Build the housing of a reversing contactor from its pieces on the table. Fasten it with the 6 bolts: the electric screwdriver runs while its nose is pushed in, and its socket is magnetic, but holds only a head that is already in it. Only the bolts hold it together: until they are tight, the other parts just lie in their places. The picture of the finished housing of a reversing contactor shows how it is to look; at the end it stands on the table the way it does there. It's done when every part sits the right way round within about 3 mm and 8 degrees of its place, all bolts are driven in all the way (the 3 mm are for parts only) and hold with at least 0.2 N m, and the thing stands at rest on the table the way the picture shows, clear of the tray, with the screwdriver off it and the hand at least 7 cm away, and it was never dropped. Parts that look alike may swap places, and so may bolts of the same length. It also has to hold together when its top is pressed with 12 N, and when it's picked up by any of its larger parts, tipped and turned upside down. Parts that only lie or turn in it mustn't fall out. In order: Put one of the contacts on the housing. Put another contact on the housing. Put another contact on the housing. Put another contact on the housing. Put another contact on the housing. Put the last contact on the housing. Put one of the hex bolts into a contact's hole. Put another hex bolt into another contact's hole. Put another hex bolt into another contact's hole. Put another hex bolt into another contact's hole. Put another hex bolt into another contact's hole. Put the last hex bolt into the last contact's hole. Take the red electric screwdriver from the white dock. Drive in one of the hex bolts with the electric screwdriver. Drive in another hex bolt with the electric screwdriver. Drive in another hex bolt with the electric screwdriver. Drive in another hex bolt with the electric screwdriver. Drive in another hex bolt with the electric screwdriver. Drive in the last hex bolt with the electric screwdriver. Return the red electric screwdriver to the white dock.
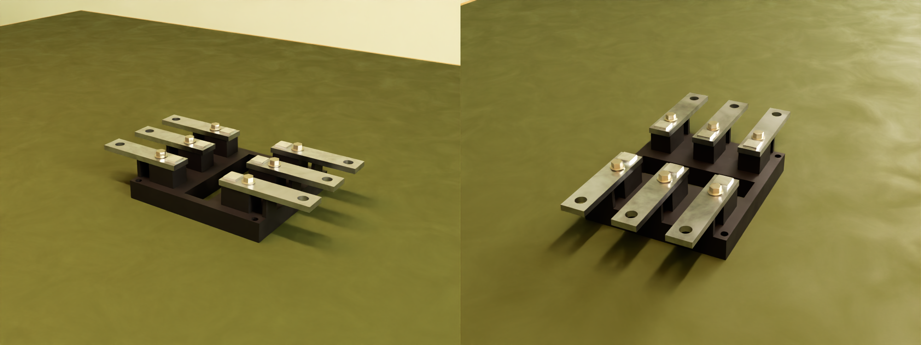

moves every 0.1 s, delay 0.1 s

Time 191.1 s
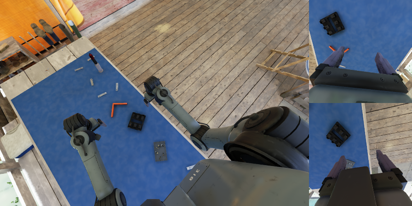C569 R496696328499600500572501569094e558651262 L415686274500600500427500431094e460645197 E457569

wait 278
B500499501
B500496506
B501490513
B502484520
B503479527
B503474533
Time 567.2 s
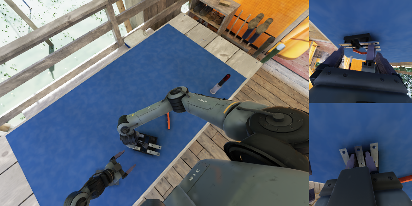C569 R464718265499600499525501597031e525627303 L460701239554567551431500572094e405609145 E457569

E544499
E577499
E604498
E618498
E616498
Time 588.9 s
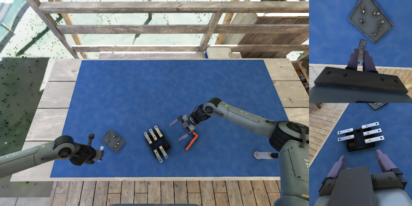C568 R531701279436566461449501586094e612607260 L420702247500600500599500489019e358590226 E500568

L553495504500491500500
L553496504499490500500
L552497506500490500500
L552499507500490500500e548524543
L552500506500490500500e554512549
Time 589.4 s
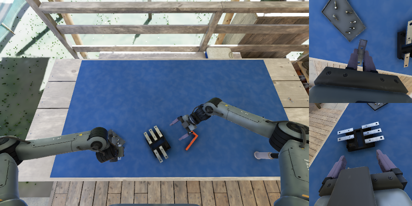C568 R531701279436566461449501586094e612607260 L449700250500600500600500508019e375608247 E500568

L551500505500490500500e557502549
L550501504499490500500e561496546
L551504504499490500500e564493541
L551505505500490500500e563493531
L550504504500490500500e560493522
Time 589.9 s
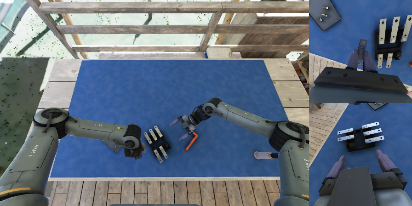C568 R531702279436566461449501586094e612607260 L478702253500600500596500527019e408610272 E500568

L549505503500491500500e555499512
L550506502500491500500
L552507501500490500500e551505499
L552508502500490499500e553499499
L548509503500491499500
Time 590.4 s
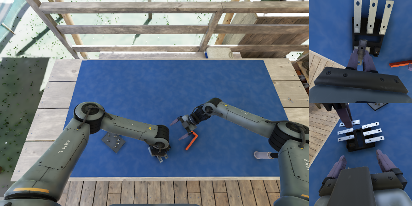C569 R531702279436566461449501586094e612607260 L506706255500600500590501544019e439610278 E500568

L540512501500493500500
L529515499500495500500
L515518501
L504517502e503510491
L500511501
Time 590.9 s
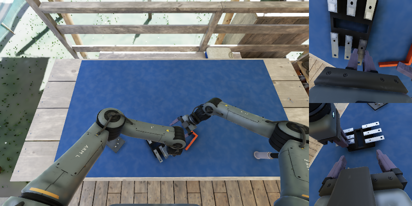C569 R531702279436566461449501586094e612607260 L522714255500600499585501553019e457614273 E500568

L500505500
hold
hold
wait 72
L500501500
hold
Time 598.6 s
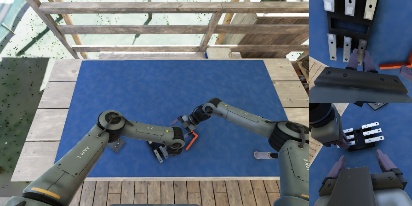C568 R531702279436566461449501586094e612607260 L522716255500600499585500553019e457616272 E500568

L501502499
L502502499500499500500
L501502499
hold
L500500500
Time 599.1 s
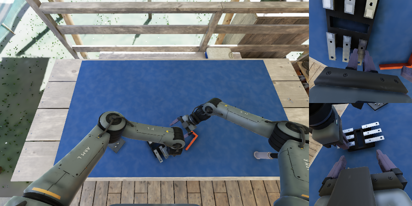C568 R531702279436566461449501586094e612607260 L522717255500600499585500553019e458617271 E500568

hold
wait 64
L500501500
L500502500
L500502500
L500502500
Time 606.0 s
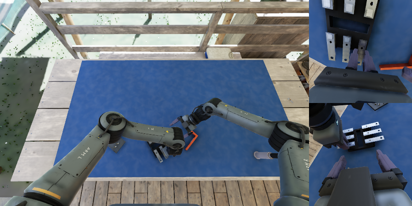C568 R531702279436566461449501586094e612607260 L522718255500600499585500553019e458617271 E500568

L499502500
L499502500
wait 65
L499501500500500500515
L499501500500500500512
hold
L500501500
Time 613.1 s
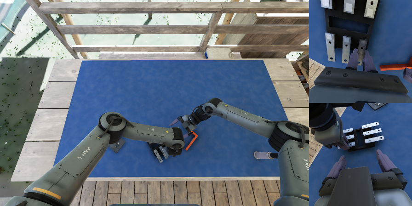C568 R531702279436566461449501586094e612607260 L522719255500600500585500553025e458617271 E500568

hold
hold
hold
L500500500500500500507
hold
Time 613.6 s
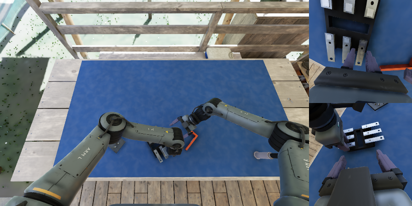C568 R531702279436566461449501586094e612607260 L522719255500600499585500553031e458617270 E500568

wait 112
L499498500
L499493500500500500528
L500484500
L499477500500501500540
L492474501500503500540
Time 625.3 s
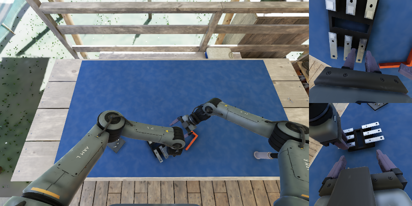C569 R531702279436566461449501586094e612607260 L522714255500600500585500553031e457616272 E500568

L483474503500507500540e486484515
L471479505500512501540e480474520
L462484506500516501533
L457488508499518500500e463478515
L454491509499519500500
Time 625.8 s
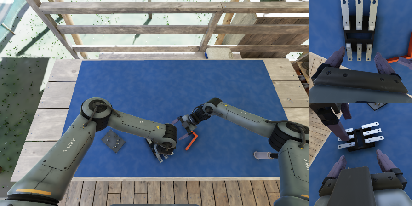C568 R531702279436566461449501586094e612607260 L508702257500600500594500534094e447606280 E500568

L454493509500519500500
L455495508500518500500e455489502
L455498507500518500500
L454500506500519500500
L454502508500519500500
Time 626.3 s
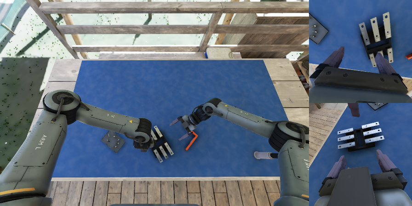C568 R531702279436566461449501586094e612607260 L482699262500600500600500499094e423597283 E500568

L454504509500518501500
L454507510500518501500
L454509510499519500500
L453512509500519500500e453499475
L453515508500518500500e454504470
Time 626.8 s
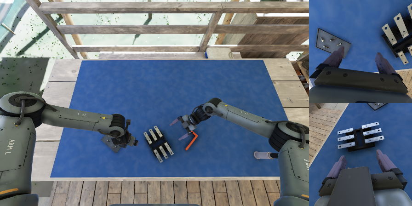C568 R531702279436566461449501586094e612607260 L457702267499600500593501463094e399590278 E500568

L453517506500519500500e459504468
L455517507500519500500e465502470
L459516506500517500500
L466514505500514500500e478502477
L479509505500509500500
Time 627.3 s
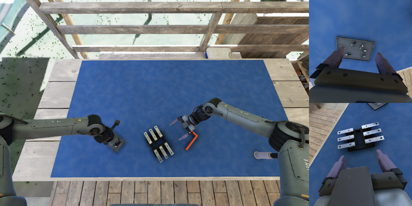C568 R537698283436566460448501585094e619603265 L439708272499600499577501436094e385587263 E500568

L491504501500505500500
L498501502
hold
L500500500
hold
hold
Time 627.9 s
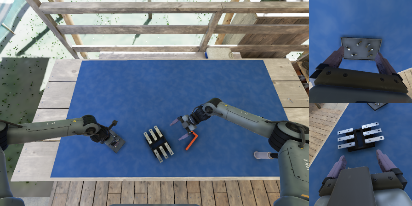C568 R531702279436566461449501586094e612607260 L428714271499600500571501430094e375592258 E500568

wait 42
L500500500500501500460
L500501499500502500460
L501502498500504500460
L502504495500510500500
L503506494500515499460e500505499
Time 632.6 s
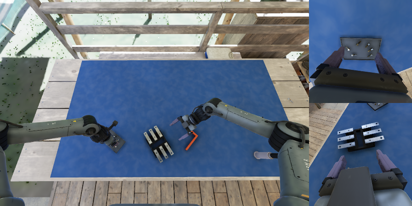C568 R531702279436566461449501586094e612607260 L428714271499600500569501427086e375592258 E500568

Re500498502 L503507493500517499460e498508495
L502506494500517500473
L502506496500516500500
L502506497500513500500
L501503497500508500500
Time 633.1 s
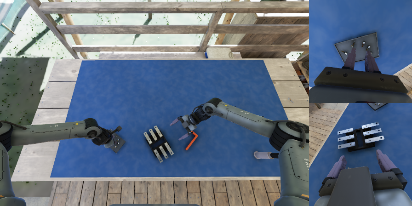C569 R531702279436566461449501586094e612606260 L430717268499600500543500410030e376595258 E500568

L500501499
L500500500500501500500
hold
hold
hold
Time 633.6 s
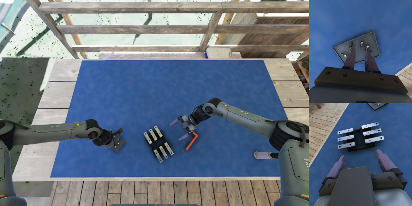C568 R531702279436566461449501586094e612606260 L430718267499600500536500407030e377595258 E500568

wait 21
L501501500500500500492
L504502501
L508503502500500500488
L513504504
L516504505
L516505506
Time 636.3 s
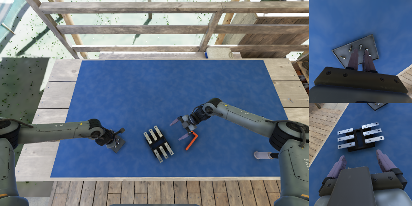C568 R531702279436566461449501586094e612606260 L433719268499600500536500407018e379597260 E500568

L513505506
L510506504
L505507502
L501508501
L500508500
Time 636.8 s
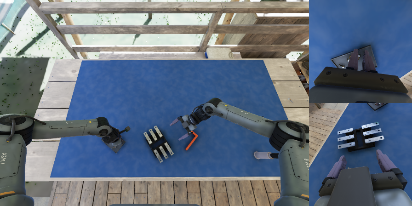C568 R531702279436566461449501586094e612606260 L440723270499600500536500407018e385601264 E500568

L500506500
L500504500
L500502500
hold
L500500500
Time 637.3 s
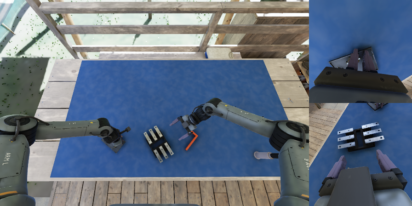C568 R531702279436566461449501586094e612606260 L440725270499600500536500407018e386602264 E500568

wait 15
L499500500500500499500
hold
hold
hold
hold
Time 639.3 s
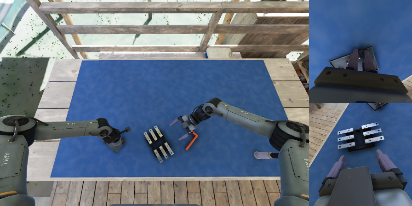C568 R531702279436566461449501586094e612606260 L439725270500600500536500407018e386602263 E500568

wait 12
L500500501500500500493
hold
L500500500
L500500500500500500504
L500500500500500500496
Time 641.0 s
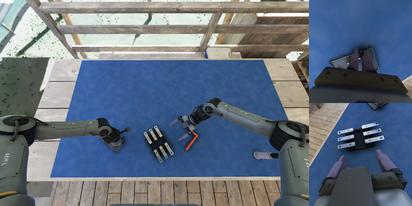C568 R531702279436566461449501586094e612606260 L440725270500600500536500407011e386602263 E500568

L500500500
hold
hold
hold
L500500500500500500497
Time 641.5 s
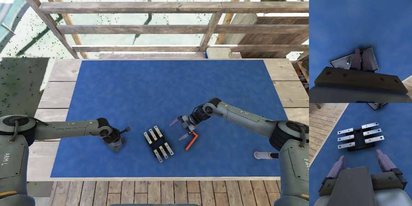C568 R531702279436566461449501586094e612606260 L440725270500600500536500407008e386602263 E500568

hold
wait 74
L500498500
L500496499
L500488500
L501478501
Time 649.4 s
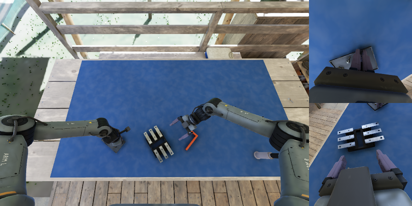C568 R531702279436566461449501586094e612606260 L439724270500600500536500407008e385602263 E500568

L503473501499501498500
L507473501498502496500
L517478501496506491500
L529486502493511485500
L537491504492513481500
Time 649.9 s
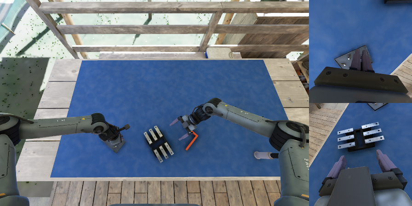C569 R531702279436566461449501586094e612606260 L445711271511599495529492405008e381595262 E500568

L541492505492514478500
L543493505493514477500
L544494504495513476500
L544494504496513475500
L542493502496512475500
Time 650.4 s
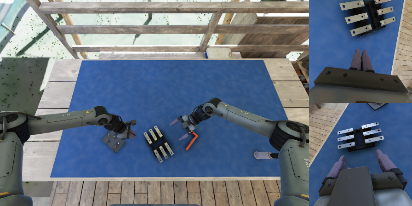C568 R531702279436566461449501586094e612606260 L469707273547585475496474403008e384597265 E500568

L542492503497511475500
L541492504498510474500
L541491506499509473500
L540490505500508473500
L539490504501507474500
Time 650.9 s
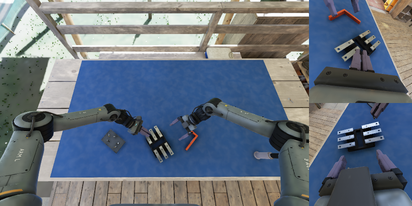C568 R531702279436566461449501586094e612606260 L492702276575553460464481409008e396607268 E500568

L537491504501505474500
L531497504500504478500
L521506503500502484500
L512514502501501491500
L503520501
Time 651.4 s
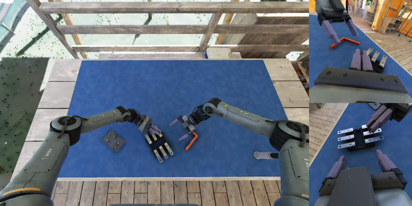C568 R531702279436566461449501586094e612606260 L508701278586521454453499412008e414620268 E500568

L500516501
L500509500
L500503500
hold
hold
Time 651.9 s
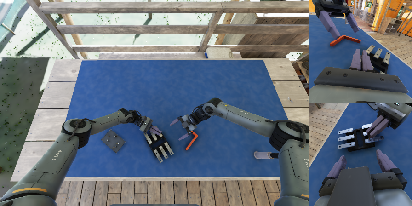C568 R531702279436566461449501586094e612606260 L508707278586520453452500412008e421624266 E500568

hold
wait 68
L500502500
L501503501
L501503500
L501502500
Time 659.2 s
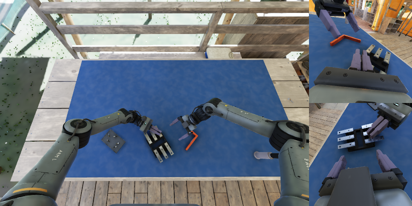C568 R531702279436566461449501586094e612606260 L508708278586520454453500412008e422625266 E500568

hold
hold
L500501500
hold
hold
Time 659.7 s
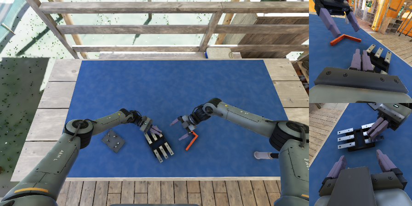C568 R531702279436566461449501586094e612606260 L508708278586520454453500412008e423625266 E500568

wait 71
L500501500
hold
L500501500
L500501500
L500501500
L500502500
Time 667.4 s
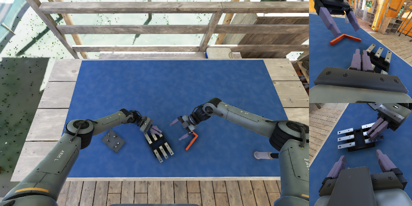C568 R531702279436566461449501586094e612606260 L509709278586520453453500412008e424626266 E500568

hold
hold
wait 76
L500501500
L500504499
L501506499
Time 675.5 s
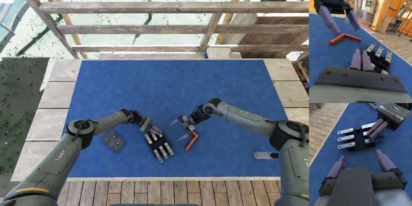C568 R531702279436566461449501586094e612606260 L508709278586520454453500412008e424626265 E500568

L501504499
hold
hold
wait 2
L500500499500500500513
hold
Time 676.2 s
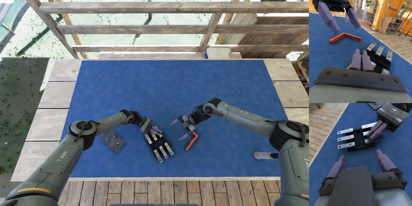C568 R531702279436566461449501586094e612606260 L509711278586521454453500412008e426627265 E500568

hold
hold
hold
hold
hold
hold
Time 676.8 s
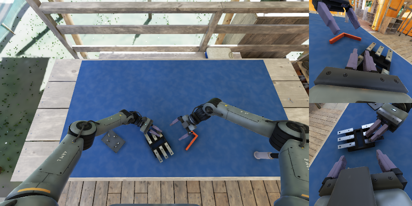C568 R531702279436566461449501586094e612606260 L509711278586521454453500412021e426627265 E500568

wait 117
L500499500
L500497500
L498491502500500500503
L496482503
L493476504500500501508
L490474503500500502500
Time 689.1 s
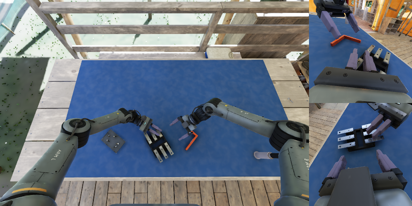C569 R531702279436566461449501586094e612606260 L507705278586521454453500412021e421624266 E500568

L485480501500499506509
L479493497500498511500
L473503494500498515500
L470507492501497517500
L469509493501496518500
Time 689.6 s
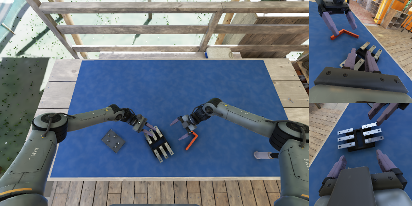C569 R531702279436566461449501586094e612606260 L496700277582538457457491410030e404613269 E500568

L468509493501496518500e478479499
L469509493501496517500
L469509492502495517500
L469509490502495518500
L468507492502494518500
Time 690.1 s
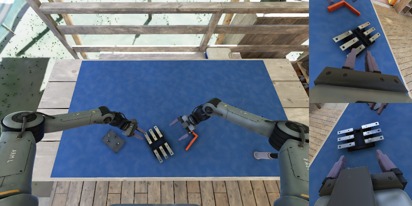C568 R537698283436566460448501585094e618602266 L485702276569564466472481406030e398599268 E500568

L468508493503494517500
L469509492503494517500
L469508491503493517500
L468506492504493516500
L467506492504493516500
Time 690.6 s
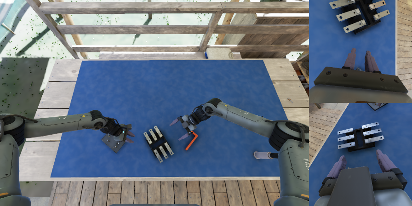C568 R537698283436566460448501585094e618602266 L468706271547585478491480403030e388593264 E500568

L468506493504492516500
L468507494505492516500
L467507494506492516500
L465507493506491516500e489503487
L466507492506491515500
